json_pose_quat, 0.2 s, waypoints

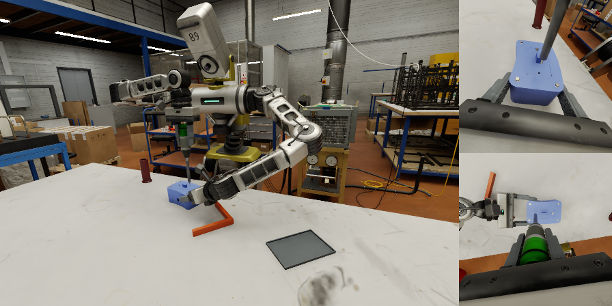R 348 21 241, 1 0 -100, 3 -100 0, 35. L 354 36 41, -30 -86 -42, -94 33 0, 81. Base. Camera 934 491 406, -86 -44 -28, -44 90 -5
{"right": {"position": [0.348, 0.021, 0.241], "rotation": [0.001, 1.000, 0.016, 0.007], "gripper": 0.035}, "left": {"position": [0.354, 0.036, 0.041], "rotation": [0.438, 0.488, -0.688, 0.311], "gripper": 0.081}, "base": [0.000, 0.000, 0.000]}

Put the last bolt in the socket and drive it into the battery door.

{"right": {"position": [0.348, 0.021, 0.242], "gripper": 0.024}, "left": {"rotation": [0.438, 0.488, -0.688, 0.310], "gripper": 0.071}}
